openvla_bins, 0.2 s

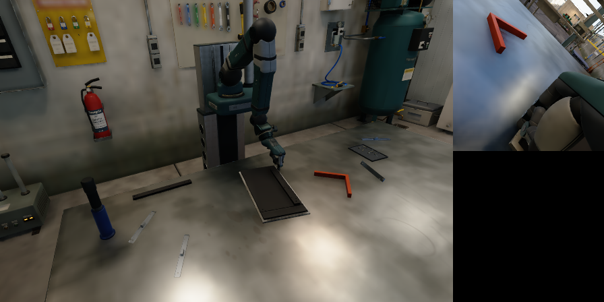R 231 75 1091, 11 92 37, 44 29 -85, 0, tips 21 44 80, 17 48 125, 6 44 74. Base. Camera 600, -5 -88 -47

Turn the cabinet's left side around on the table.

124 128 128 129 129 130 0 128 128 128 128 128 128 128 128 128 128 128 128
